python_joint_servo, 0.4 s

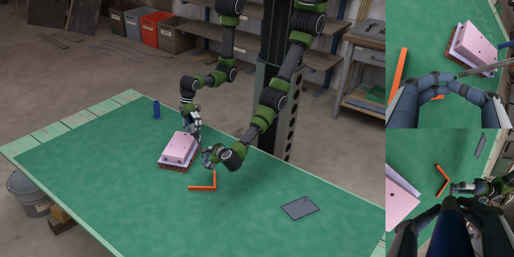R joints -6 -4 112 2 -87 -77, 514 -80 214, 33 69 -64, -14 71 69, 26, tips 0 -22 144, 12 22 146, -12 21 145. L joints 0 31 35 65 -107 31, 562 32 113, 0 -68 -73, -68 -54 50, 0, tips 0 3 128, 12 -3 130, -12 -3 130. Torso joints 734. Base. Camera 1633 961 1231, -61 -57 -55, -68 73 -1
right.servo_j([-0.101, -0.072, 1.951, 0.042, -1.521, -1.335])
right.gripper.move(0.026)
right.move_thumb(0.000, -0.022, 0.144)
right.move_index(0.012, 0.022, 0.146)
right.move_middle(-0.012, 0.021, 0.145)
left.servo_j([0.002, 0.546, 0.613, 1.141, -1.872, 0.533])
left.gripper.move(0.000)
left.move_thumb(0.000, 0.003, 0.128)
left.move_index(0.012, -0.003, 0.130)
left.move_middle(-0.012, -0.003, 0.130)
torso.move(0.734)
base.move(0.000, 0.000, 0.000)

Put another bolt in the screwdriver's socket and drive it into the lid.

right.servo_j([-0.101, -0.072, 1.952, 0.042, -1.524, -1.336])
right.gripper.move(0.011)
right.move_thumb(0.000, -0.002, 0.136)
right.move_index(0.012, 0.006, 0.140)
right.move_middle(-0.012, 0.008, 0.141)
left.servo_j([-0.005, 0.533, 0.646, 1.149, -1.875, 0.555])
left.move_thumb(0.000, -0.001, 0.126)
left.move_index(0.012, 0.000, 0.128)
left.move_middle(-0.012, 0.000, 0.128)
